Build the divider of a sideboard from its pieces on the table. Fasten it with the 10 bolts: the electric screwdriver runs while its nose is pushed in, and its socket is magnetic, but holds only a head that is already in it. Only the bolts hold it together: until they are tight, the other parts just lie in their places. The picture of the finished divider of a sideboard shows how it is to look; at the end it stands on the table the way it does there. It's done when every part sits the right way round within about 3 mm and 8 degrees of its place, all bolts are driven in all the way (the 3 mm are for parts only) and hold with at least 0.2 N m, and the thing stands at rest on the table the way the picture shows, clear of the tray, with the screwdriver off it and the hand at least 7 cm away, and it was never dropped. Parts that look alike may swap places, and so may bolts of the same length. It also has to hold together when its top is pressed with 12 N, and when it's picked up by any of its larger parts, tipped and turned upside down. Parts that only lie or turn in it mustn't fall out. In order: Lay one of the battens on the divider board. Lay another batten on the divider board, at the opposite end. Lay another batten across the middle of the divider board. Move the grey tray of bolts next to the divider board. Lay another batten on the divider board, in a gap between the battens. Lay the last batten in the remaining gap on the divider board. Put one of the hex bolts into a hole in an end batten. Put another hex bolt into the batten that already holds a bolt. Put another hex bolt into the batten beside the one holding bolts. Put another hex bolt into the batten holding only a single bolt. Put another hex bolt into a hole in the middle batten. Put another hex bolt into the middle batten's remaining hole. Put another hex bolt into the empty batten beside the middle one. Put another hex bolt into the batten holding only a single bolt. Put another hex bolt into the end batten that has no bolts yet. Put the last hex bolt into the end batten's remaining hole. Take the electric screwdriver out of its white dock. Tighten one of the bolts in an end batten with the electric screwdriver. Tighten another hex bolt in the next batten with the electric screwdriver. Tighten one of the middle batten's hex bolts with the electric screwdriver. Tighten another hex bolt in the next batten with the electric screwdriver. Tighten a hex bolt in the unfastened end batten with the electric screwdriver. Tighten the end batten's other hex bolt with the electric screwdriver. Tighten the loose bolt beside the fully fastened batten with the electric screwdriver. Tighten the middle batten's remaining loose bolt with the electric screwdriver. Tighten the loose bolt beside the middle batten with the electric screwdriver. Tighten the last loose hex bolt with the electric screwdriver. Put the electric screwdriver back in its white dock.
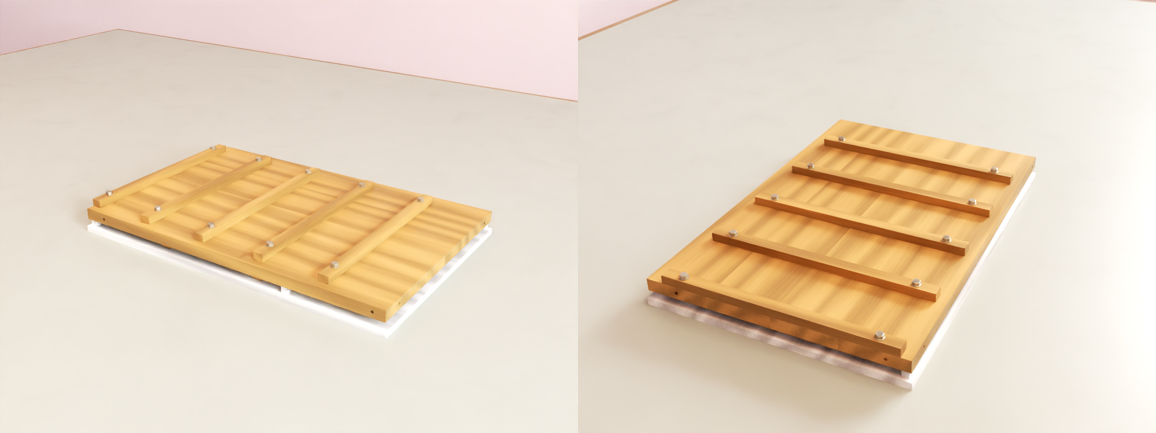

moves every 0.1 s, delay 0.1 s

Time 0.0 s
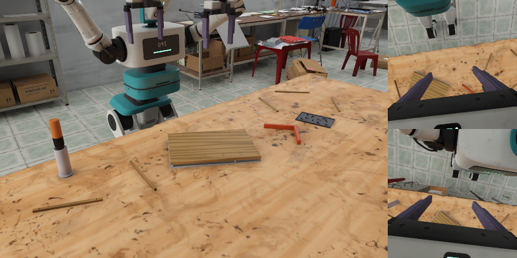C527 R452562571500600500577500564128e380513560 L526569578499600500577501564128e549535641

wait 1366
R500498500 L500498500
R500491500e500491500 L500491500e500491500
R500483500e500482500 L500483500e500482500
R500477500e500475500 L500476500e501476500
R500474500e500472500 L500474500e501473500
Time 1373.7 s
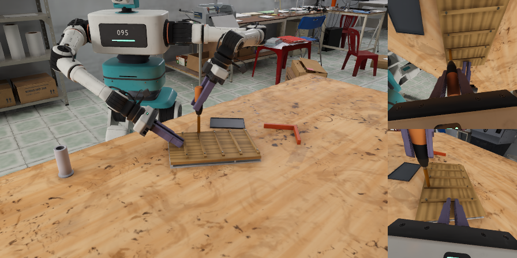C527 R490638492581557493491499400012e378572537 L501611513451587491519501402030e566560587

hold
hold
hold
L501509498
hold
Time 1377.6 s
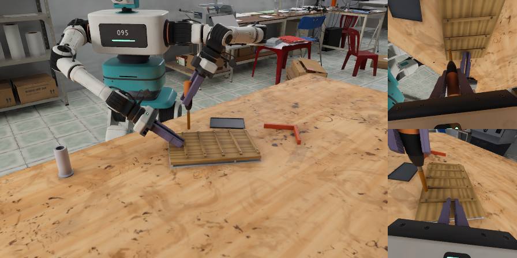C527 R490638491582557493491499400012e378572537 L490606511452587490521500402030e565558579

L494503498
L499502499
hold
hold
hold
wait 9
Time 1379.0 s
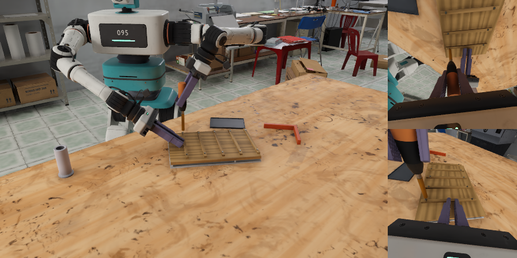C527 R490638491582557493491499400012e378572537 L486607511451587491519500402030e564558577

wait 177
L500501499
hold
L500503500
L499504500
L500504500
L500504499
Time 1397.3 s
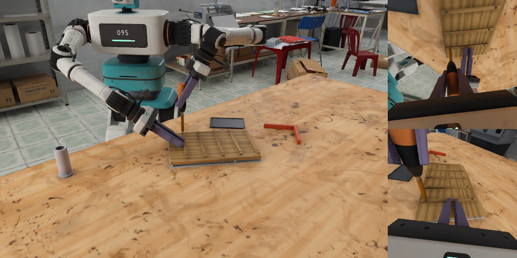C527 R490638491582557493491499400012e378572537 L485608511451587491519500402030e564558577

L501504498
L501503498
L501502499
hold
hold
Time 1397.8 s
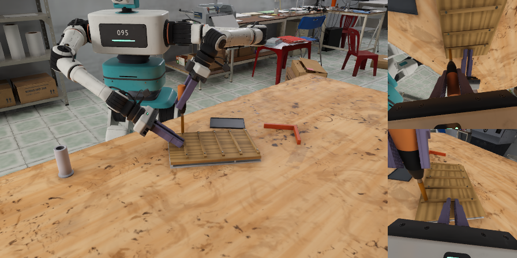C527 R490638491582557493491499400012e378572537 L485609511451587491519500402030e564558577

hold
hold
hold
hold
L500500499501500500500
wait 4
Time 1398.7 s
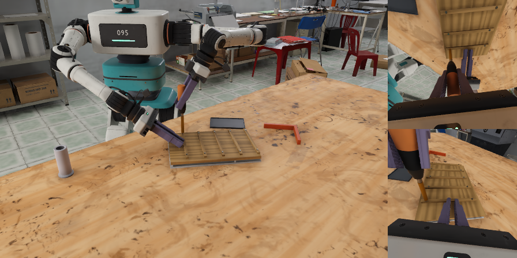C527 R490638491582557493491499400012e378572537 L485609511451587491519500402030e564558577

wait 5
L501501499
L501502499
L501503499
L500504499
L501506499
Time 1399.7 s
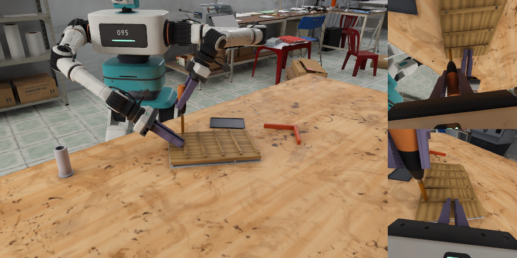C527 R490638491582557493491499400012e378572537 L485609511451587491519500402030e564558577

L501507499
L501508499
L500509499
L500508499
L500509499
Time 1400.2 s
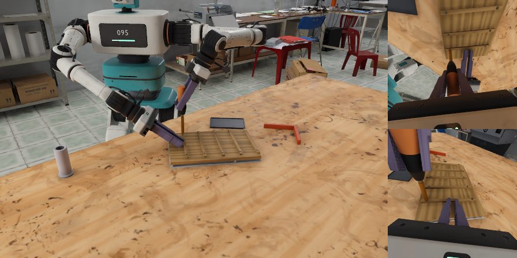C527 R490638492582557492491499400012e378572537 L485610511451587491519500402030e564558577

hold
L501509499
hold
hold
hold
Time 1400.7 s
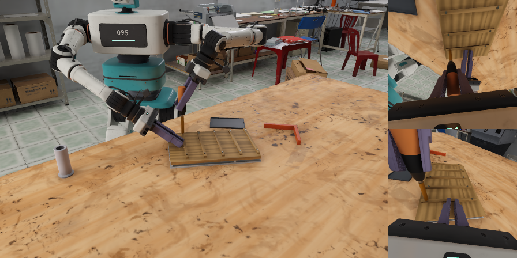C527 R490638492582557492491499400012e378572537 L485610511451587491519501402030e564558577

hold
hold
hold
L500509499
hold
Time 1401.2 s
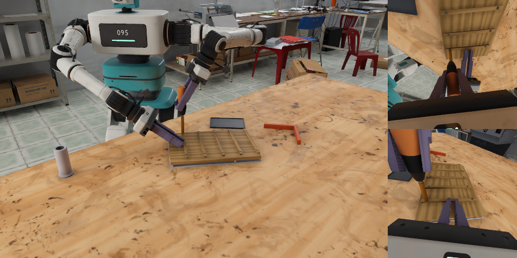C527 R490638492582557493491499400012e378572537 L485611511451587491519501402030e564558577

hold
hold
hold
L501509499
hold
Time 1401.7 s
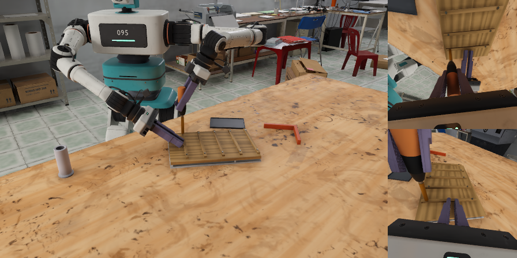C527 R490638492582557493491499400012e378572537 L485611511451587491519501402030e564558576

hold
hold
L501509499
hold
L501509499
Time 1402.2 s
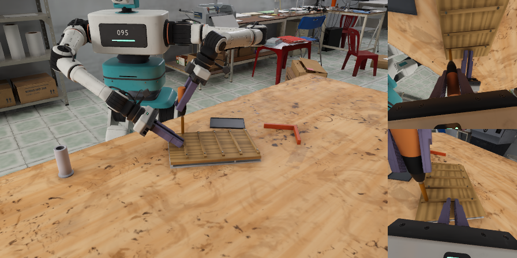C527 R490638492582557493491499400012e378572537 L485611511451587491519501402030e564558577

hold
L500509499
hold
hold
L500509499
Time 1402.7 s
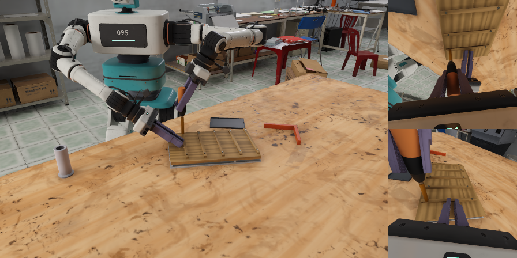C527 R490638492582557493491499400012e378572537 L485611511451587491519501402030e564558576

hold
hold
L500509499
hold
hold
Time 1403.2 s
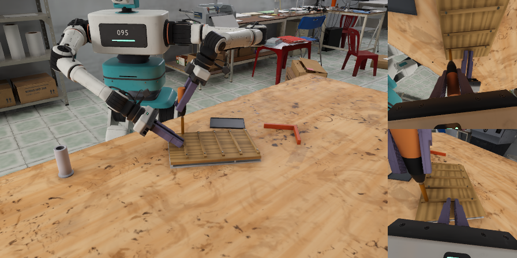C527 R490638492581557493491499400012e378572537 L485611511451587491519501402030e564558576

hold
hold
hold
L501509500
hold
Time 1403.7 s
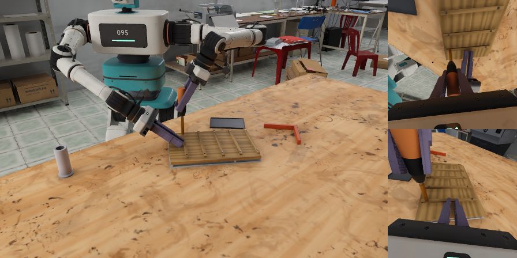C527 R490638492581557493491499400012e378572537 L485611511451587491519501402030e564558576

hold
hold
hold
hold
hold
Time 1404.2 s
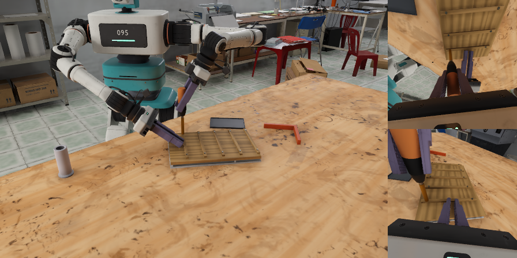C527 R490638492581557493491499400012e378572537 L485612511451587491519500402030e565558577

L500509500
hold
hold
hold
hold
hold
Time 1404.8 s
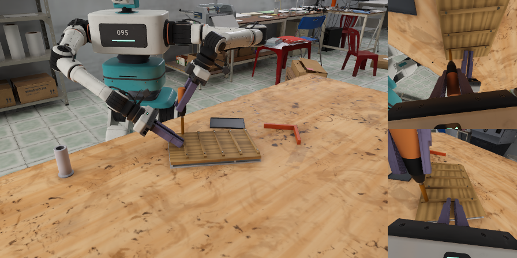C527 R490638492581557493491499400012e378572537 L485612511451587491519500402030e565558577

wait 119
L501509499501499500500
L501508499
L501507499501498500500
L501506499
L501504499501498500500
L501502499
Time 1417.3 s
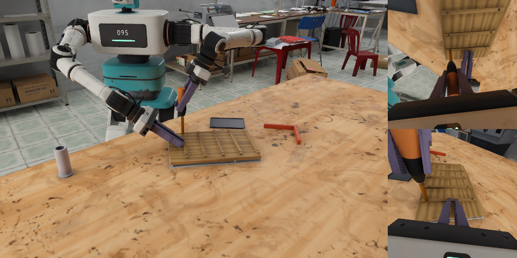C527 R490638492582557493491499400012e378572537 L485611511451587490521501402030e565558577

L501500499500499500500
L500497500
L500495500
R498514502 L500491499
R498513502 L501490499501500500500
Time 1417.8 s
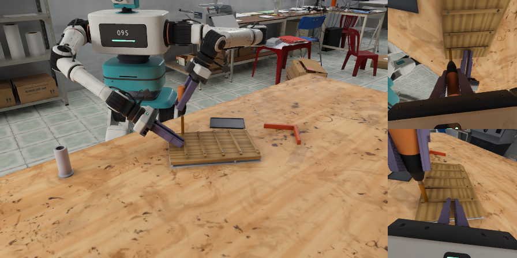C527 R490638491582557493491499400012e378572537 L485610511451587489523500403030e565558578

R498511502 L500492499
R498507503 L500494499
R496502503 L500496499
R494495501 L500498499
R491487501
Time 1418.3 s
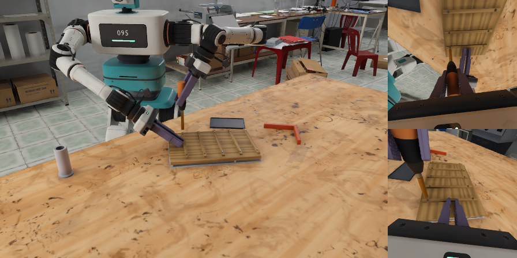C527 R490638492581559493492500400012e377570536 L485606511451587490523501403030e565558577

R488480503 L500499500
R482479505499499502500 L498498499
R475478507498498503500 L493496496
R467479511497496505500 L486494492499499499500e495493486
R461479514496494507500 L479491487499498499500
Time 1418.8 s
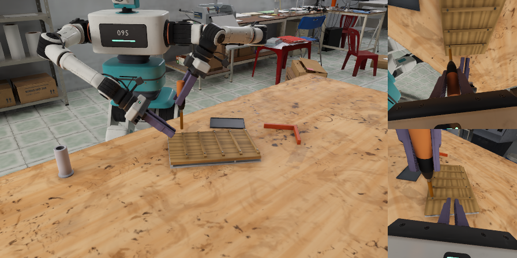C527 R483629494579561493492498400012e368558535 L485605510451587490523501403030e564557575

R458480516494493509500 L472488483500498500500
R455482518493492511500 L466485478500497501500e482486464
R453482519494492511500 L461483475500497500500
R451483520494491511500 L458483475499497500500
R450484520494491511500 L456485476499497500500
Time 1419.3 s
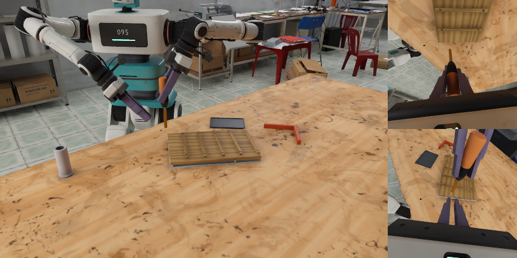C527 R458616502568573494506486401012e352537540 L468598499453587488527501404030e556550558

R451483519495490511500e475470524 L456486476499497500500e467483466
R452483519495490512500 L456487476500497501500
R452483520495490512500 L457488475500497501500
R452485520496490511500 L458489475499497500500
R451486520497489511500 L458490475499497500500
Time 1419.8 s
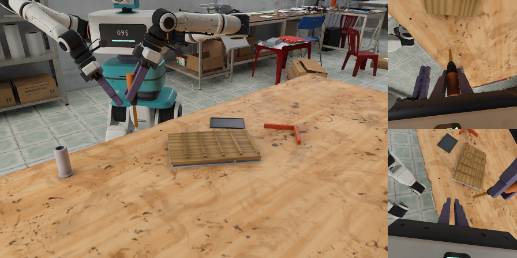C527 R434608511555583495524478405012e337521554 L447591487453587486532502405030e537542538

R451486519497489511500 L458491475499497501500
R452486519497489511500e479489529 L458492475499497501500
R451486520497489512500 L457492475499496500500
R451486520497489512500 L458492475499496500500
R450486519498488511500 L458493474499497501500
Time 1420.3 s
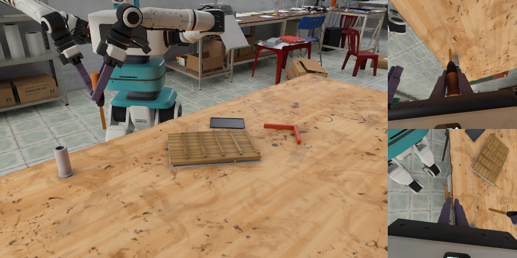C527 R407600522539592497546478414012e323515570 L423586473454587483537501407030e513538526

R449487519499488511500 L458495474499497501500
R448487519499489511500e476509526 L460497476499497500500
R448487520499489511500 L464500479499497500500
R450487520500488511500 L472505482
R453487519501488511500e483515520 L481510486499498501500
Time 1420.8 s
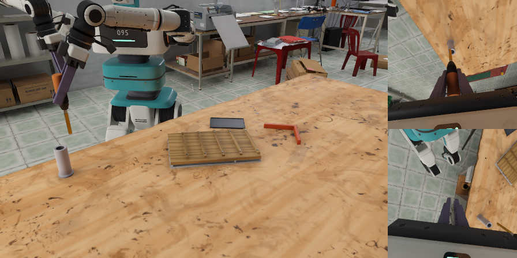C527 R377592533519598498568485428012e310518585 L399584459455587480542501409030e484538522

R458487517500490511500 L489512491
R464488514500491509500 L495513496
R472490511501493507500 L499510499
R480494507501496505500 L501507499
R488497504501498503500 L501504499
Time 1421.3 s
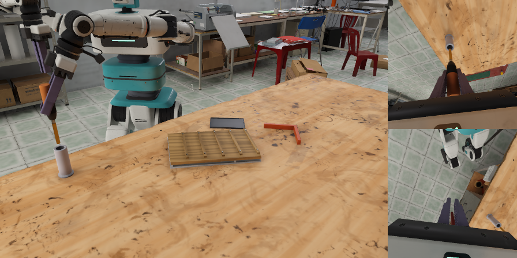C527 R356585541503600499581497441012e302525596 L393590455455587479544501410030e476542522

R495499502501499502500
hold
hold
hold
hold
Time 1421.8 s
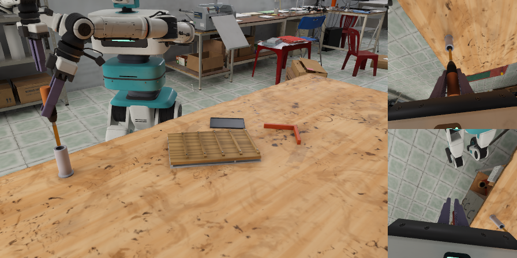C527 R353584542500600500582500443012e302525596 L393591454455587479544501410030e476542522

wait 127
L500500501
L500501501
L501503501
L501506501
L501510501
L500516501
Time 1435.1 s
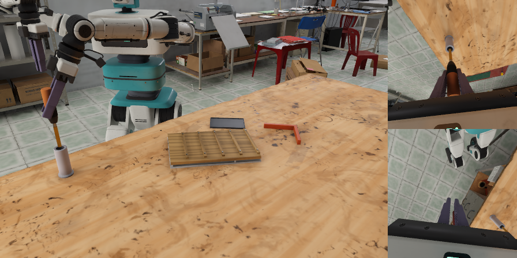C527 R353585542500600500582500443012e302525596 L393593455455587479544501410030e477543522

L500521500
L500525500
L501527501
L500529501
L499526500
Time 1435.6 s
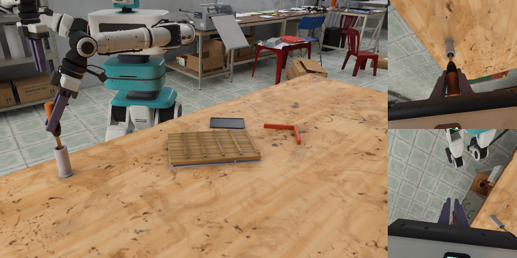C527 R353585542500600500582500443012e302525596 L393605455455587479544501410030e479549520

L499521500
L500514500
L500509500
L500506500
L500504501
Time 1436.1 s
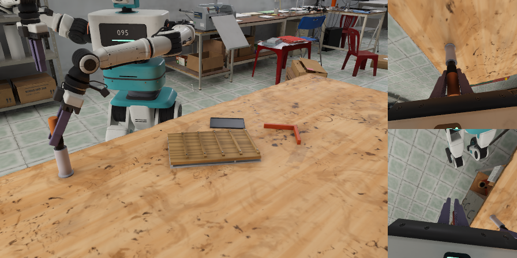C527 R353585542500600500582500443012e302525596 L393615455455587479544501410030e479554520

L500502501
hold
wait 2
L499501501500500500500
hold
hold
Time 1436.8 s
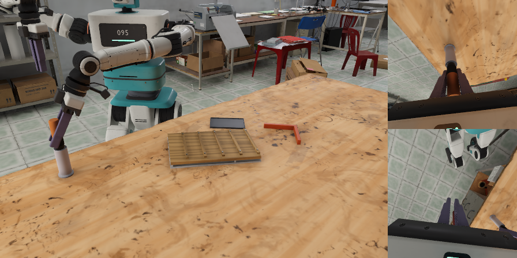C527 R353585542500600500582500443012e302525596 L393617455455587478544500410030e480554520

hold
hold
hold
L499501501500500500532
hold
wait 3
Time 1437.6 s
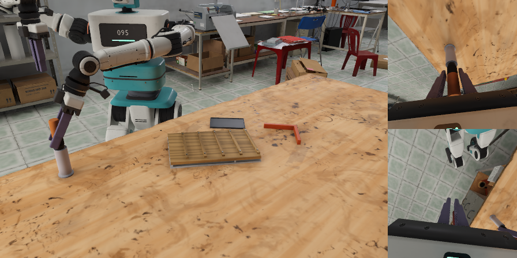C527 R353585542500600500582500443012e302525596 L393617455456587478544500410051e480554520

hold
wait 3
L501499500
L502498500
L504493501
L506488503
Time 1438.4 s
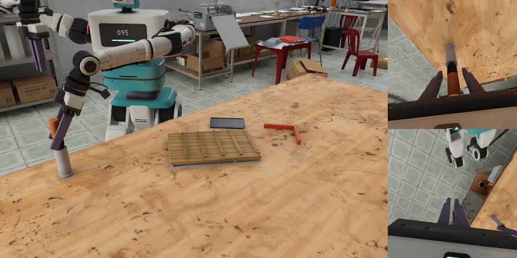C527 R353584542500600500582500443012e302525596 L393617455455587478544500410062e480554520

L508483504
L510479505
L511475505
L511472505
L510473504
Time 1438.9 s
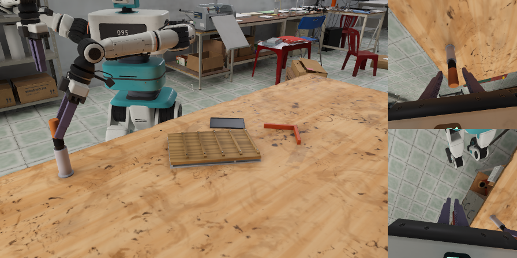C527 R353585542500600500582500443012e302525596 L398607457455587478544500410062e487548520

L507474503
L504477502
L502482502
L501488500
L501494500
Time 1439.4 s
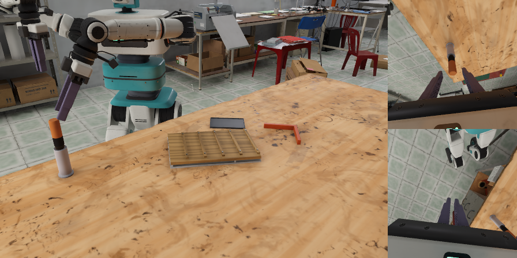C527 R353584542500600500582500443012e302525596 L401593459455587478544500410062e490542521

L500497500
hold
hold
hold
hold
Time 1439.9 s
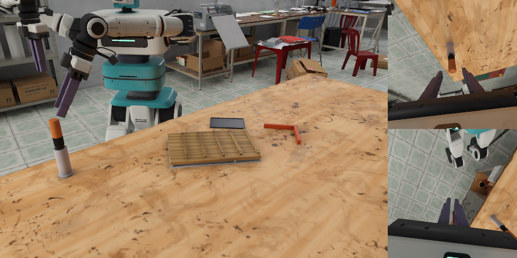C527 R353584542500600500582500443012e302525596 L401592459455587478544500410062e490541521

hold
hold
hold
hold
hold
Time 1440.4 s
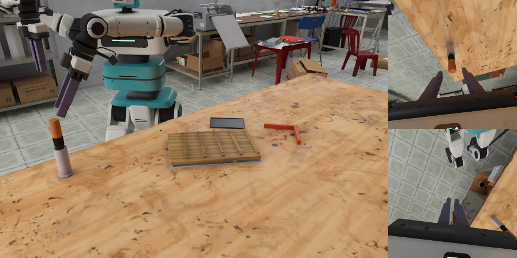C527 R353584542500600500582500443012e302525596 L401592459455587478544500410062e490541521

done
